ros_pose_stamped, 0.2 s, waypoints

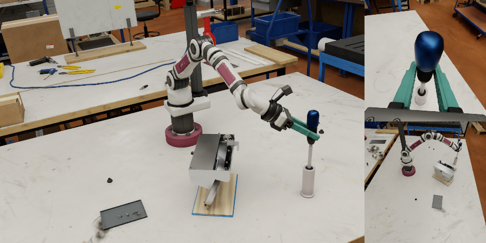R 586 226 236, 37 75 -54, 90 -44 0, 30. Camera 1382 -471 818, -85 29 -45, 37 92 -10
pose: {position: {x: 0.5862, y: 0.2258, z: 0.2356}, orientation: {x: -0.744, y: -0.466, z: -0.407, w: 0.253}}
gripper: {position: 0.0297}

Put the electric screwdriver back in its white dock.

pose: {position: {x: 0.5862, y: 0.2258, z: 0.2136}, orientation: {x: -0.744, y: -0.465, z: -0.407, w: 0.253}}
gripper: {position: 0.0003}
